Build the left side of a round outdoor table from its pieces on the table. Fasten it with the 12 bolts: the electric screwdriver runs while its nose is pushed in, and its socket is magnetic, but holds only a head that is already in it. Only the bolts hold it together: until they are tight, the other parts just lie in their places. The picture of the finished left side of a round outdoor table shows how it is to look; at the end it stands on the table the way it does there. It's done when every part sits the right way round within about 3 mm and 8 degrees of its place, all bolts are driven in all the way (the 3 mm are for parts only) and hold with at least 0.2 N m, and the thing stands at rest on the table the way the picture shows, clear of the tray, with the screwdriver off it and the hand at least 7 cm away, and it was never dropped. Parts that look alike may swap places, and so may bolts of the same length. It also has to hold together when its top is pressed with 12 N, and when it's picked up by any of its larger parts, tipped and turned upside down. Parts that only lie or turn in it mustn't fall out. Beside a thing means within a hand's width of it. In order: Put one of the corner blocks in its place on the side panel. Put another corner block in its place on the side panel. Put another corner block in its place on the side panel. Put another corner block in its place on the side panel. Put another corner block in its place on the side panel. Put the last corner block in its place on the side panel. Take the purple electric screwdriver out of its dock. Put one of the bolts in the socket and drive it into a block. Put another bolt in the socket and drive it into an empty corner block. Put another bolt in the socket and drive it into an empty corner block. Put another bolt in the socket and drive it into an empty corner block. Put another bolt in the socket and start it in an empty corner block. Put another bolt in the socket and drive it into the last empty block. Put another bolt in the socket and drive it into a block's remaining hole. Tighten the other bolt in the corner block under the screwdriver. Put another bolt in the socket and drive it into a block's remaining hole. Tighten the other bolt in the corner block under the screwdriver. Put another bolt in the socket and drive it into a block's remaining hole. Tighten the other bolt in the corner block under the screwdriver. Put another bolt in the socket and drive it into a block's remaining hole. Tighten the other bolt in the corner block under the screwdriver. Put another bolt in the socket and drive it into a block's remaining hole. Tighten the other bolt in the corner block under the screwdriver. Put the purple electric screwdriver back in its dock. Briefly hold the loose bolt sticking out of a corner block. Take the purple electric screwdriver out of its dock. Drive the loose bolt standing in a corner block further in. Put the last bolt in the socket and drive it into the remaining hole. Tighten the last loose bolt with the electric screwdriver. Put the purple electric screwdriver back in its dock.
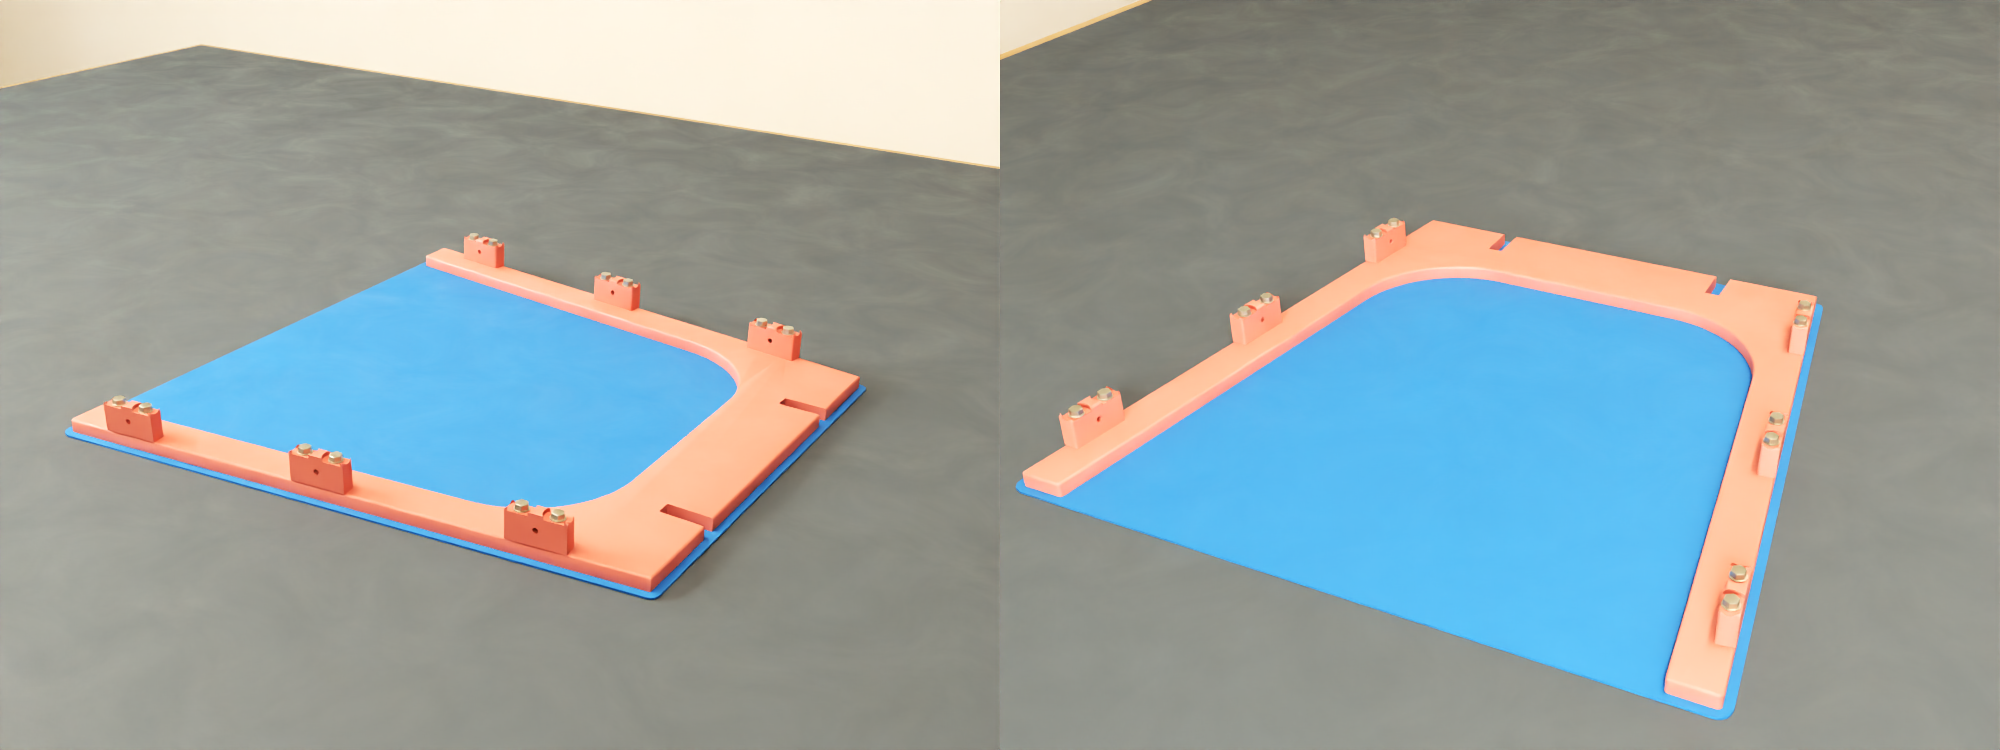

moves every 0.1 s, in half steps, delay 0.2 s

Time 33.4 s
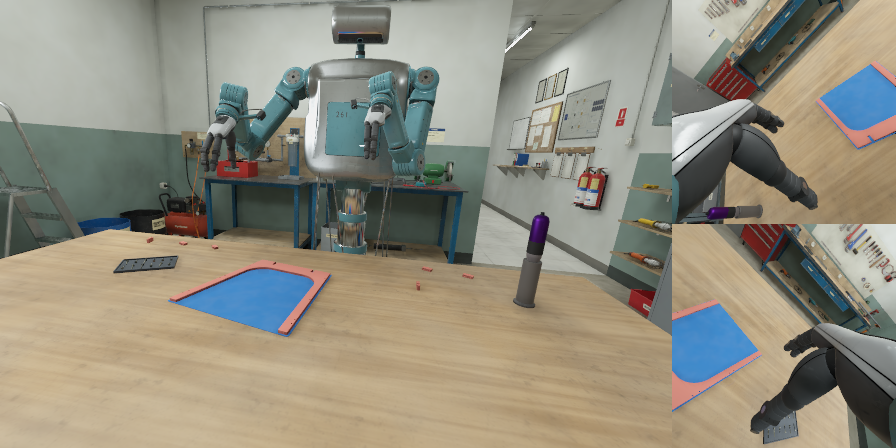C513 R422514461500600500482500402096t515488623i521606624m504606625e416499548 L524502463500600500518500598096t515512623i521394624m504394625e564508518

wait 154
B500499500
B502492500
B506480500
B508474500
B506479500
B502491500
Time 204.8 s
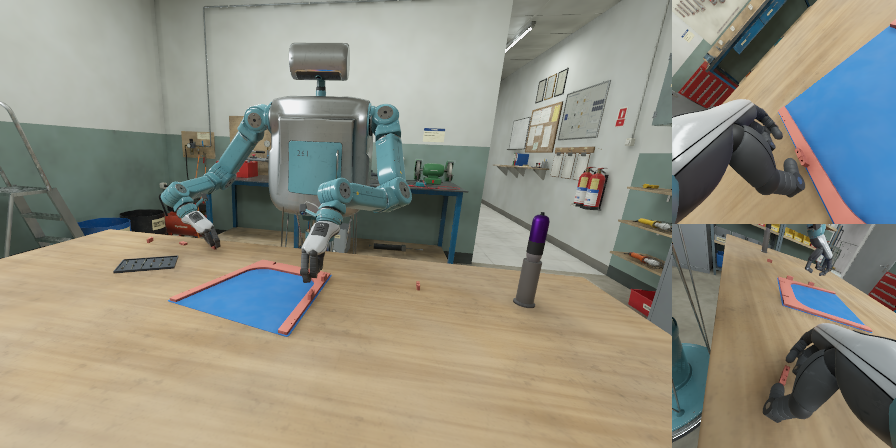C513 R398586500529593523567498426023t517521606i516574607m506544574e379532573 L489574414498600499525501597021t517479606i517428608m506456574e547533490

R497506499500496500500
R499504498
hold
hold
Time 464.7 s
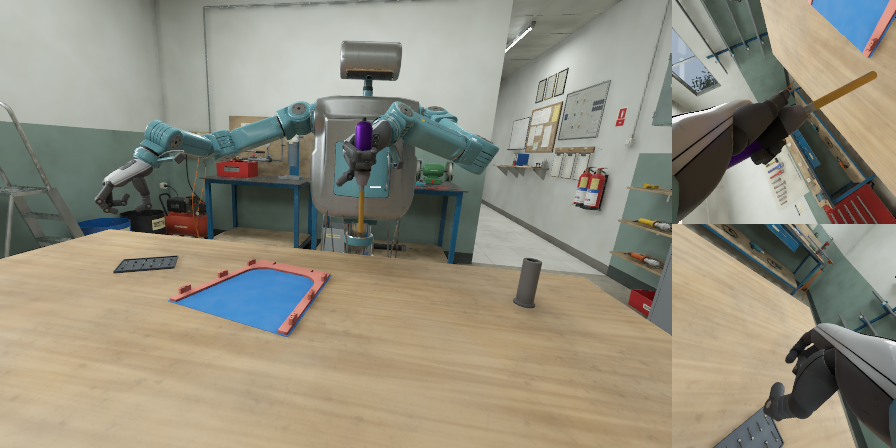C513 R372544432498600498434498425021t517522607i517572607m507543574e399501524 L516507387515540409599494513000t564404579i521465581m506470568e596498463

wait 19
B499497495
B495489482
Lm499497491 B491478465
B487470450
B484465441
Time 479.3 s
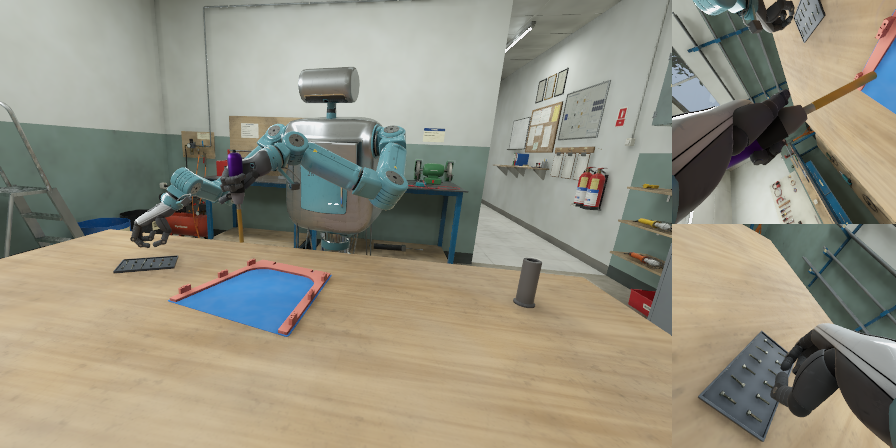C513 R368579463505599487408500462000t517537606i519557608m506543574e395545551 L440525417486540410598494482000t565404579i521466581m505470567e537525463

R515534515480498494500
R510524509489498496500
R504516505495500498500
R501510502
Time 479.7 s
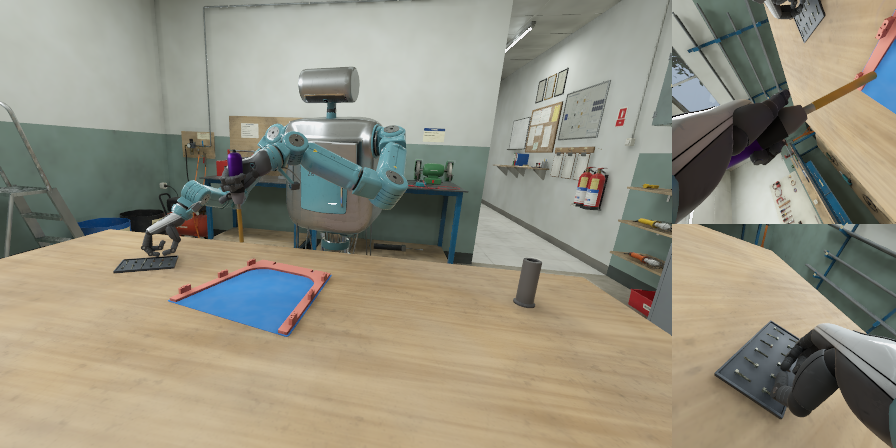C513 R371586465510596474408499460000t517537606i519557608m506543574e396550561 L440525417486540410598494482000t565404579i521466581m505470567e537525463

R500504500500500500500
hold
hold
hold
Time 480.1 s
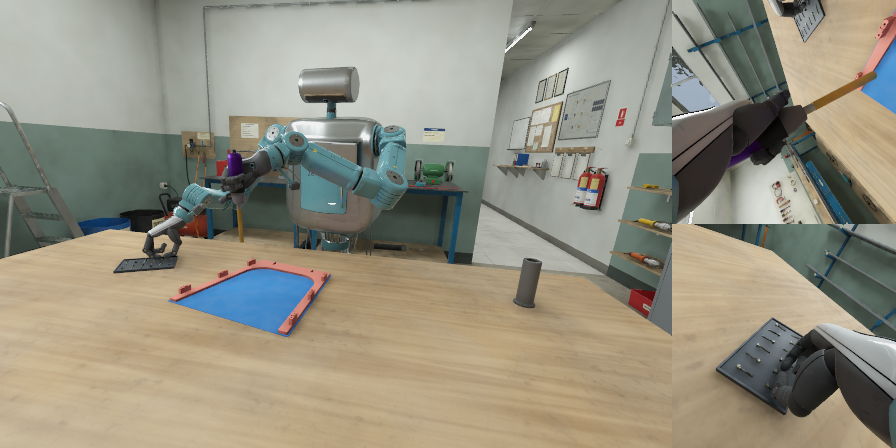C513 R372587465510596473408499460000t517537606i519557608m506543574e396550562 L440525417486540410598494482000t565404579i521466581m505470567e537525463

hold
R500500500
R500504500
R500506500
R501506502
R501506502
R500508500
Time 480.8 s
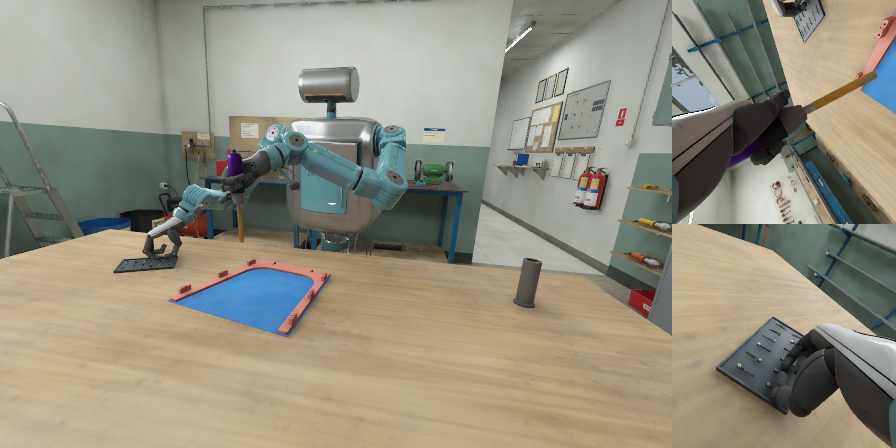C513 R372588465510596473408498460000t517537606i519557608m506543574e396551562 L440525417486540410598494482000t565404579i521466581m505470567e537525463

R500500500
hold
hold
hold
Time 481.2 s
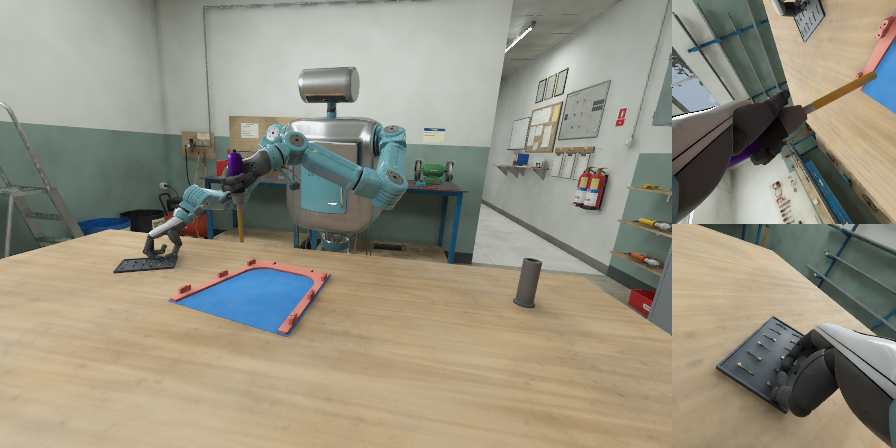C513 R372588465510596473408498460000t517537606i519557608m506543574e396551562 L440525417486540410598494482000t565404579i521466581m505470567e537525463

hold
hold
hold
Rt501501500i500499501
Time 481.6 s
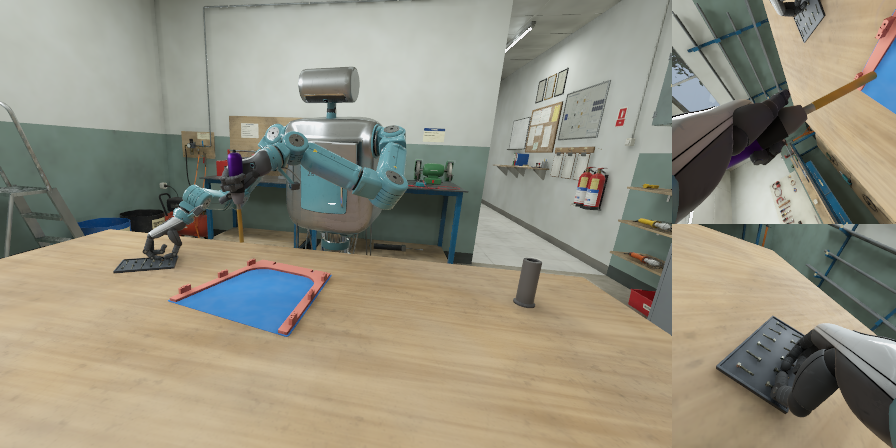C513 R372588466510596473408498460000t517537606i519557608m506543574e396551562 L440525417486540410598494482000t565404579i521466581m505470567e537525463

Rt500505500i500495500
R500502500
R500504500t500504500i501495499
Rt500500499i500499499
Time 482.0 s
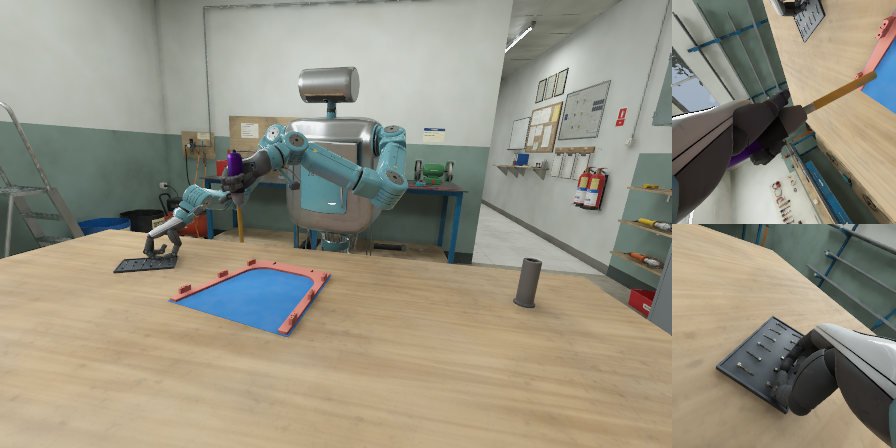C513 R371588465510596473408498460000t517540606i519554608m506543574e396551562 L440525417486540410598494482000t565404579i521466581m505470567e537525463

Rt501502498i501497498m500500499
Rt501504497i501495497m500500497
hold
R503504501m500500497
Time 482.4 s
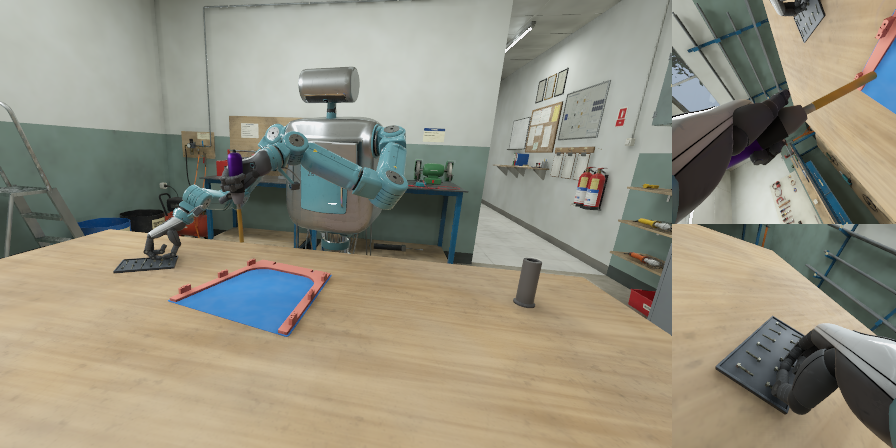C513 R371588465510596473408498460000t518541606i519553608m506543572e396551562 L440525417486540410598494482000t565404579i521466581m505470567e537525463

Rm500500497
Rm500500497
Rm500500497
Rm500500497
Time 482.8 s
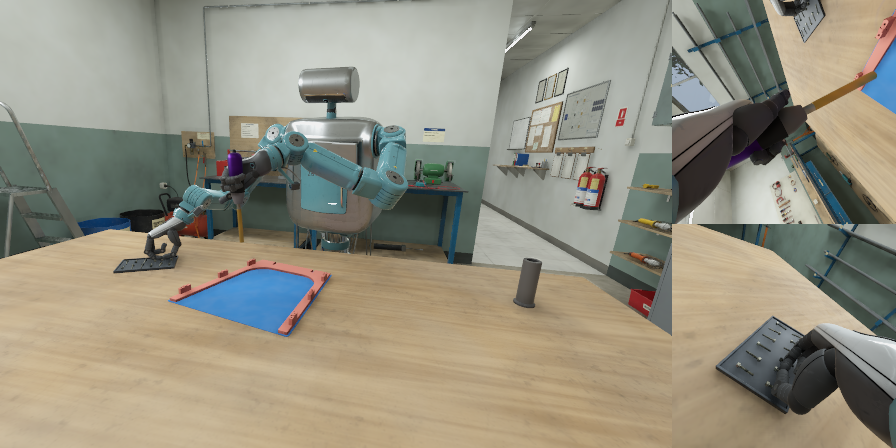C513 R371588466510596473408498460000t518541606i519553608m506543569e396551562 L440525417486540410598494482000t565404579i521466581m505470567e537525463

Rm500500497
Rm500500497e530518493
hold
Rm500501498
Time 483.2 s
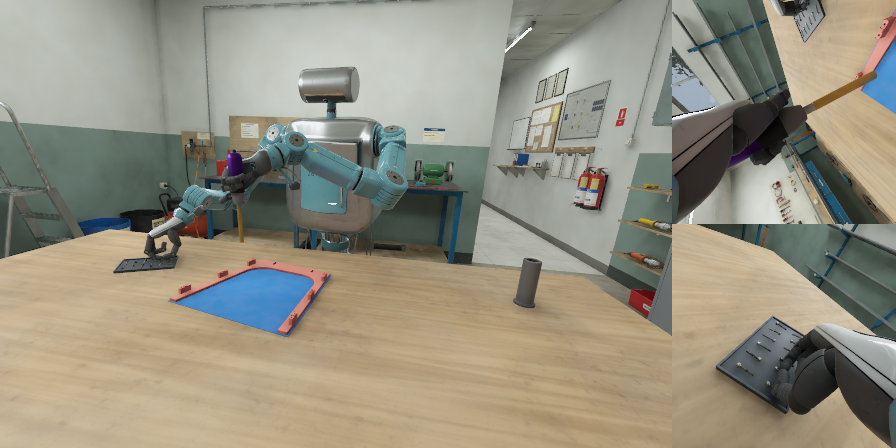C513 R371588465510596472408498460000t518541606i519553608m506543565e399552561 L440525417486540410598494482000t565404579i521466581m505470567e537525463

R500502500
R500498500m500501499
R500494500
R500488500
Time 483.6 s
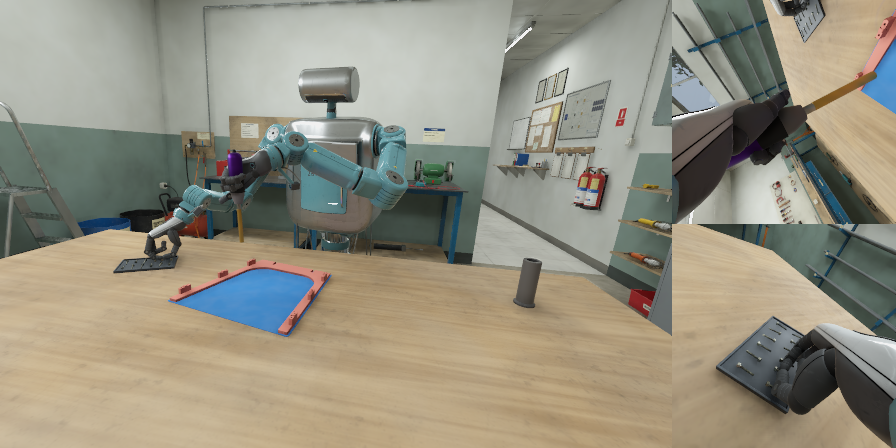C513 R372588466510596473408498460000t518541606i519553608m506544563e400553561 L440525417486540410598494482000t565404579i521466581m505470567e537525463

R498484501
R499488503
R501492502
hold
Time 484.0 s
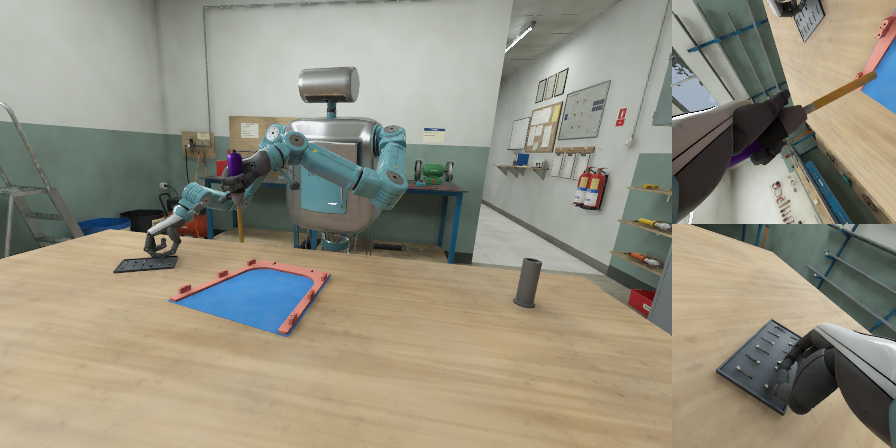C513 R371585466510596473408498460000t518541606i519553608m506545563e399552561 L440525417486540410598494482000t565404579i521466581m505470567e537525463

hold
R500500500
hold
hold
Ri501495497
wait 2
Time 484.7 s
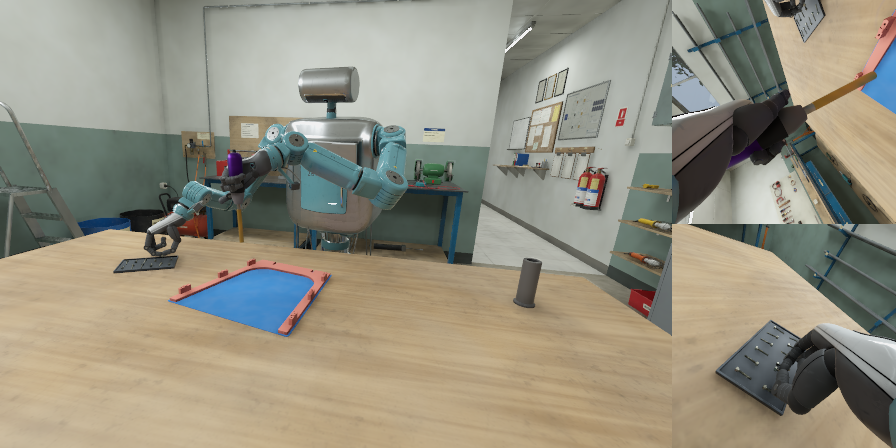C513 R372585466510596473408499460000t518541606i519553608m506545563e399552561 L440525417486540410598494482000t565404579i521466581m505470567e537525463

hold
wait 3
R500494500 L497492508500502500500
R500488500 L493482514500504500500
R503478501497500499500 L484472527503510501500
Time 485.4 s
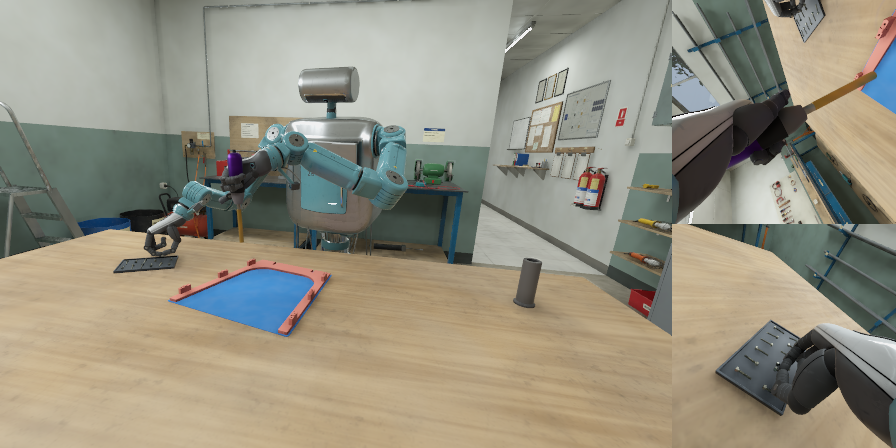C513 R372585466510596473408499460000t518541606i519553608m506545563e399552561 L439524418485540409598493481000t565404579i521466581m505470567e537525463

R508468503492498497500 L476468539503514501500
R513458505486498493500 L468464556501518502500
R516450506482498488500 L461462570501522502500
R519448509476496485500 L458462578501526502500
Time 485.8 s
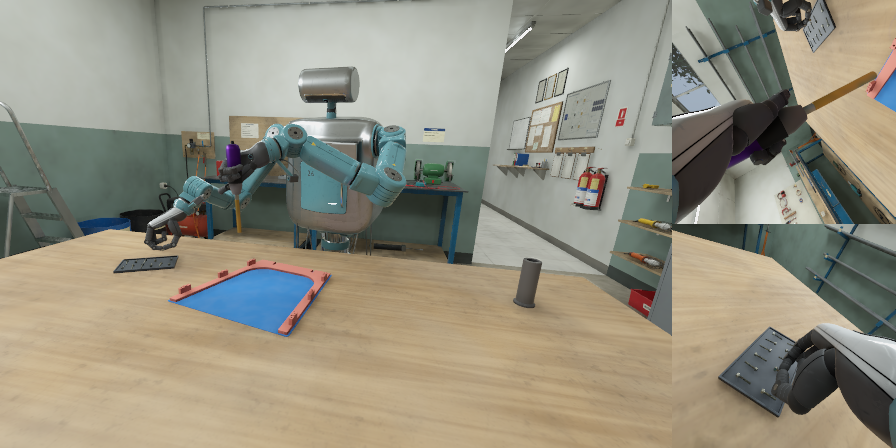C513 R373578466513594468409498460000t518541606i519553608m506545563e399552563 L434518426476540411596494472000t565404579i521466581m505470567e534522462

R523454512472496482500 L456466583501528502500
R526464515470496483500 L456464583501528502500
R528474514468494481500 L457462580501526502500i501501492
R527486512468494481500 L458458578501526502500
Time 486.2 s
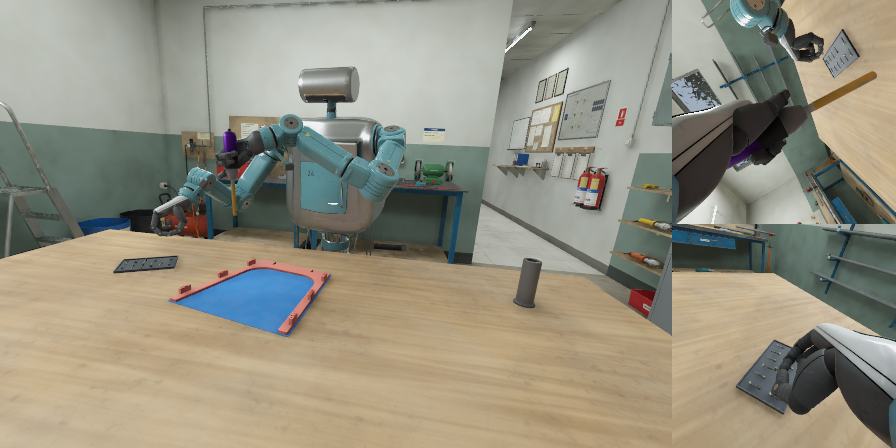C513 R379568468525583451410501457000t518541606i519553608m506545563e400555570 L424510444459539418588496453000t565404579i521466581m505470567e528519463

R527496512470496481500 L459458580501526502500
R529500511470496481500 L458456578501526502500i500501492
R529500511469494483500 L454456575501528502500
R527498512469494483500 L454454573501528502500
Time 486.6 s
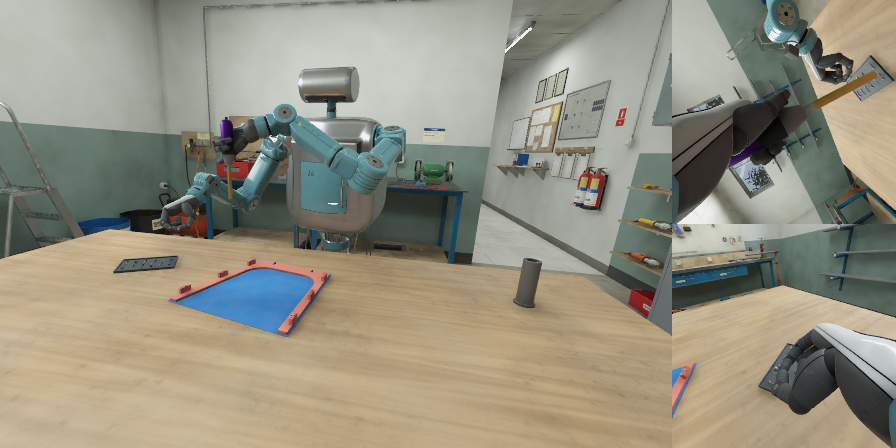C513 R385565469537565434412503453000t518540606i519553608m506545563e405558580 L414501461443538427578497437000t565404579i521466580m505470567e520514464

R529496511470496481500e519506544 L456454574501526502500e460458509
R528492509470496481500 L460460568501524502500e472444501
R526488510468496481500 L464468557501520502500e481436497
R526486508468496481500 L475476542501514502500e488446499
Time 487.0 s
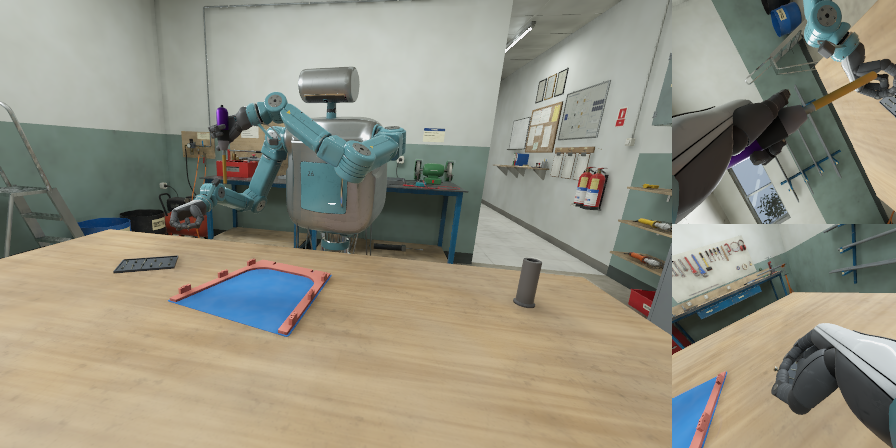C513 R392563471547543423414503449000t518541606i519553608m506545563e410560589 L404492477430537439565498424000t565404579i521466580m505470567e512504465

R528484509470494481500 L484482529500510500500
R530482509470494483500 L493490514500506500500e496480502
R528480509469496483500
R529480507468496481500 L500500500
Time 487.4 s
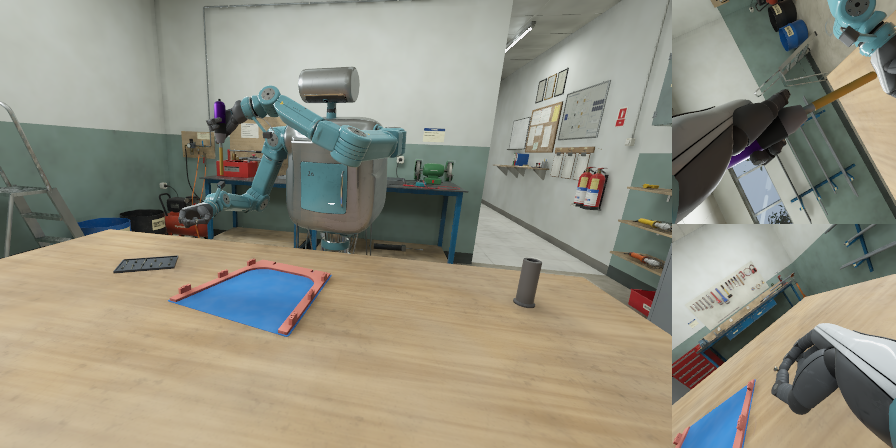C513 R398558473554518418416503445000t518541606i519553608m506545563e410559596 L400488484425536445558498419000t565404579i521466580m505470567e510496465

R529482507470494481500
R525484507473496484500
R520486506476496486500
R518488505483496490500
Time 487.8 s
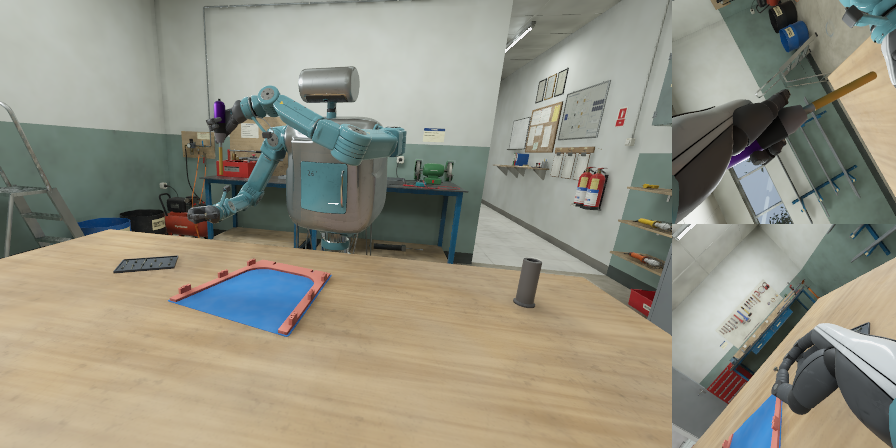C513 R404554474557492418418501443000t518541606i520553608m506545563e401553599 L400488484425536445558498419000t565404579i521466580m505470567e510496465

R511492504488498492500
R505494502
R503498501497498499500
hold
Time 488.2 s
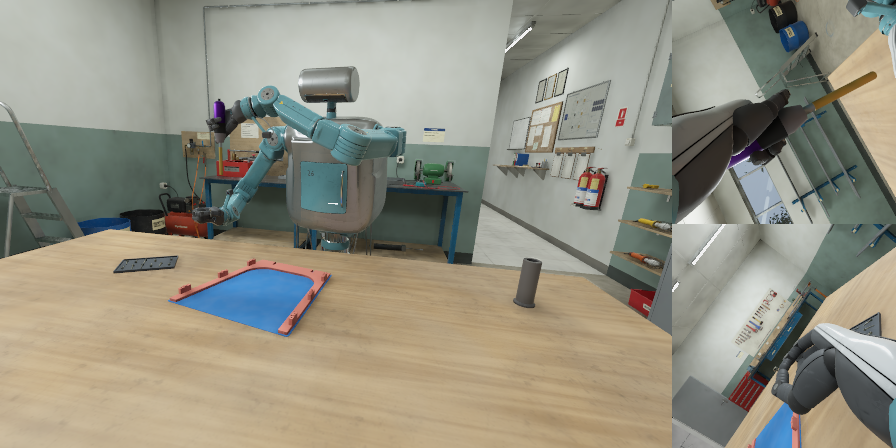C513 R406551475557481420419500441000t518541606i520553608m506545563e397550598 L400488484425536445558498419000t565404579i521466580m505470567e510496465

L500498500501500497500
hold
hold
hold
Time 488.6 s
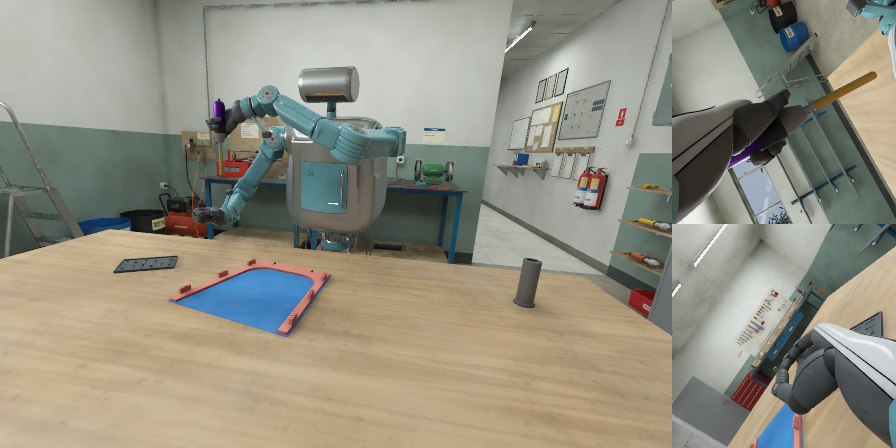C513 R407551475558481421419500441000t518541606i520553608m506545563e396550597 L400488484425536445558498419000t565404579i521466580m505470567e510496465

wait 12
L501502497
L499508492e505498496
L492518482e510492493
L488530468e512496492
L487542460
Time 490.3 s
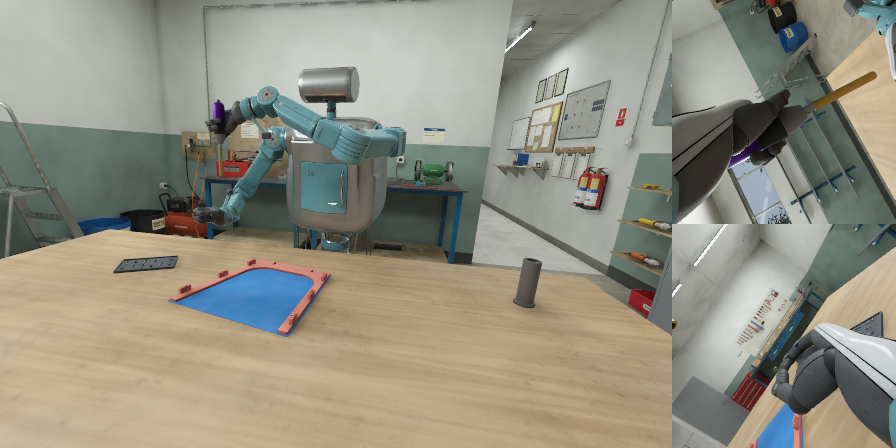C513 R407551475558481421419500441000t518541606i520553608m506545563e396550597 L399490482425536445558498419000t565404579i521466580m505470567e511495465

L486554454
L488556453
L491550465
L495538478
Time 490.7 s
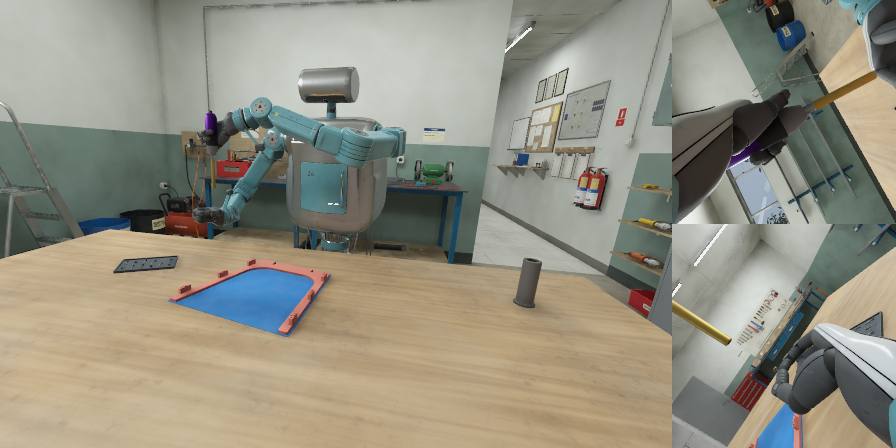C513 R407551475558481421419500441000t518541606i520553608m506545563e396550597 L396501472425536445558498419000t565404579i521466580m505470567e512499464

L499524492m500497492
L501514497500500500500
hold
L501500502
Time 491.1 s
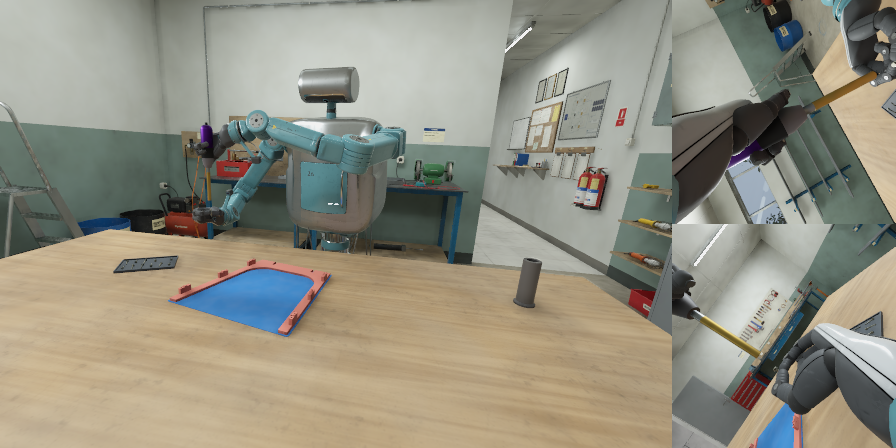C513 R407551475558481421419500441000t518541606i520553608m506545563e396550597 L395507469425536445558498419000t565404579i521466580m505471566e513503464

Lm500497491
hold
hold
Li500501492
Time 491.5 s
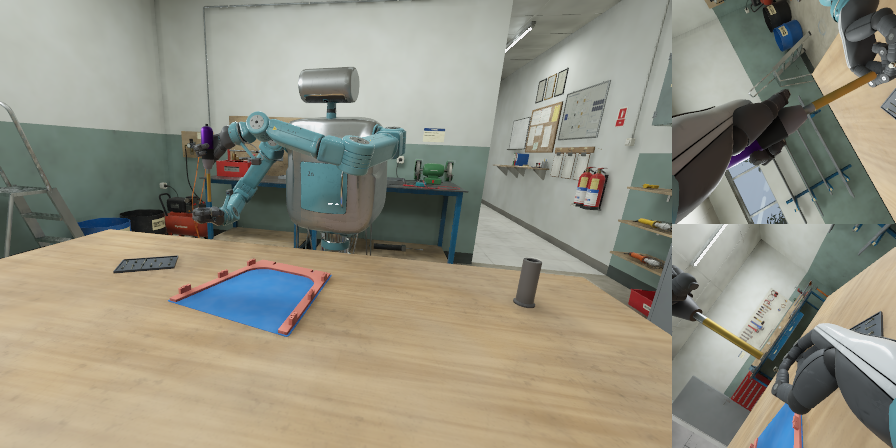C513 R407551475558481421419500441000t518541606i520553608m506545563e396550597 L395508469425536445558498419000t565404579i521467580m506471566e513503464

hold
hold
hold
hold
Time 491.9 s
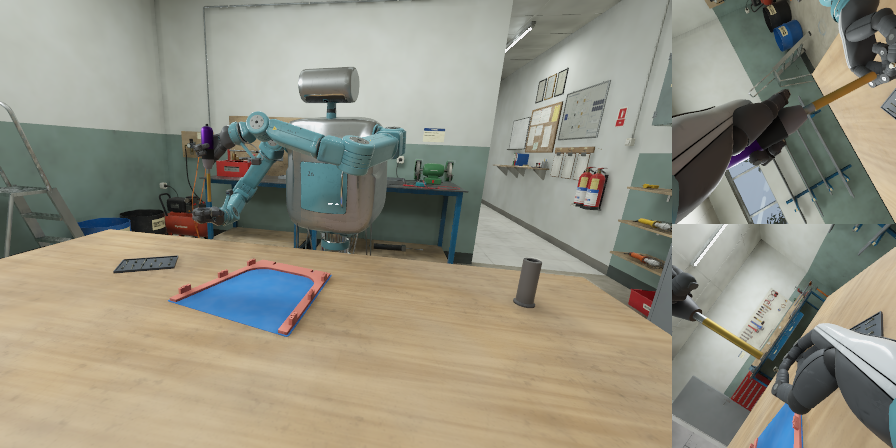C513 R407551475558481421419500441000t518541606i520553608m506545563e396550597 L395508469425536445558498419000t565404579i521467580m506471566e513503464

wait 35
L502500499502494499500
L504500498502484499500
L507500497499474498500
L510500493499466498500e489508509
L512500492500464500500e486496508
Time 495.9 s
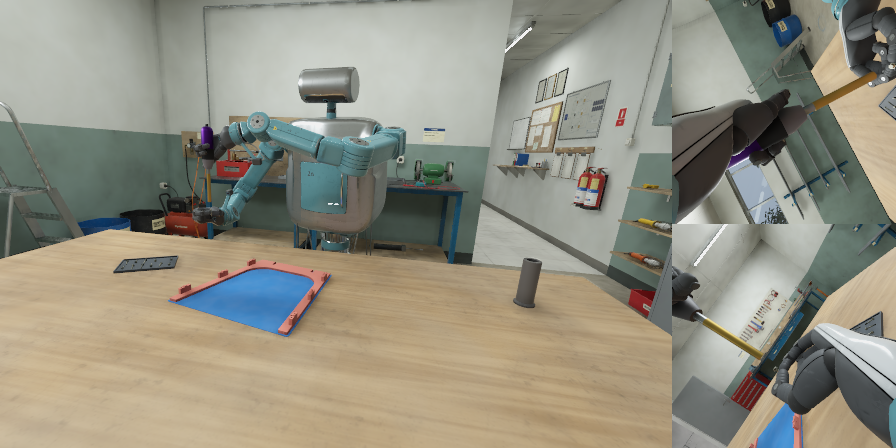C513 R407551475558481421419500441000t518541606i520553608m506545563e396550597 L396508469429536439564498423000t565404579i521467580m506471566e512505465

L510500493500462500500e484488507
L509500496500462500500e478484510
L509500496502462499500e474478511
L512498497502464499500e473472514
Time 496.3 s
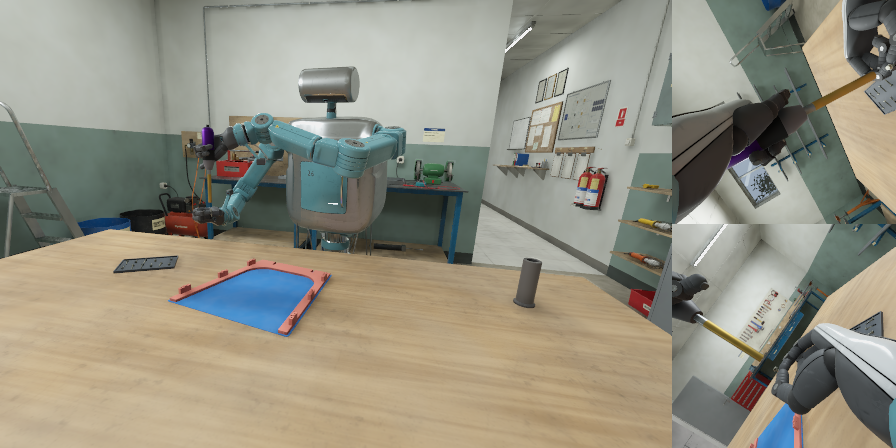C513 R407551475558481421419500441000t518541606i520553608m506545563e396550597 L399508466448536423582497443000t565404579i521467579m506471565e509504467

L512500497500464500500e472468517
L511502500500468500500e472466517
L508504499502472499500e476468515
L505506498501482497500e484476509
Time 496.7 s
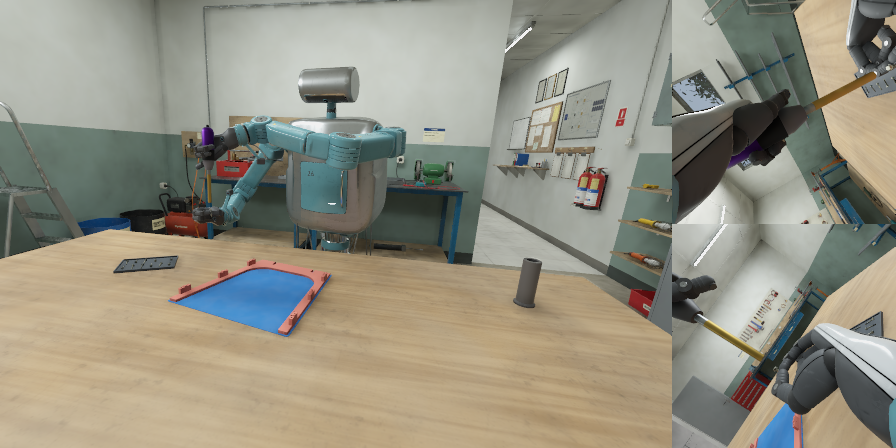C513 R407551475558481421419500441000t518541606i520553608m506545563e396550597 L402508465470536412594498467000t565404579i521467579m506471565e503498470

L502506499e495484502
L500506500
L500504500
hold
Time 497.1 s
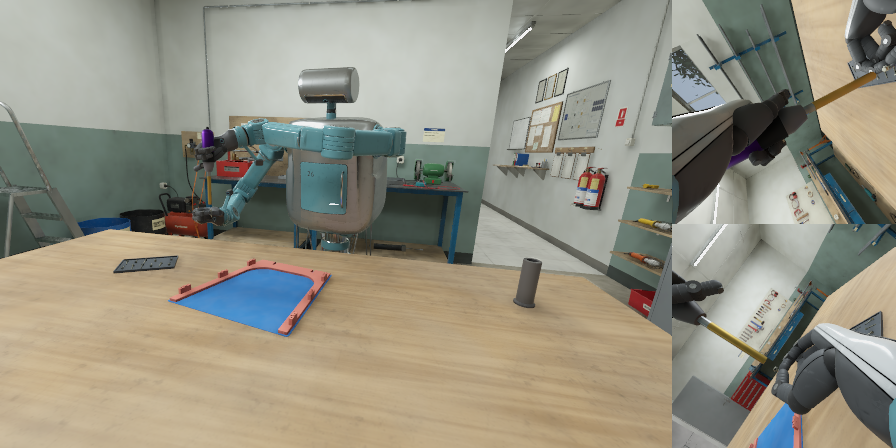C513 R407551475558481421419500441000t518541606i520553608m506545563e396550597 L403510465480536409597497477000t565404579i521467579m506471565e501494471

hold
L500498500503500501500
hold
hold
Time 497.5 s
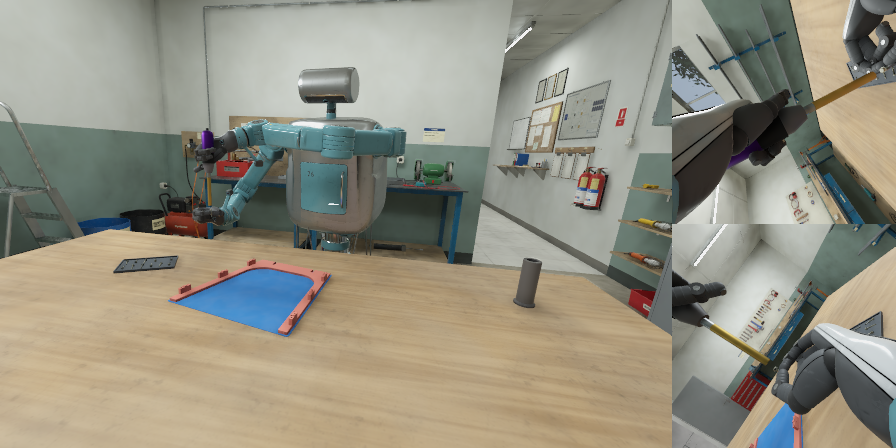C513 R407551475558481421419500441000t518541606i520553608m506545563e396550597 L403510465480536409597497477000t565404579i521467579m506471565e501495471

L501500502500500500500
hold
hold
L500498500
hold
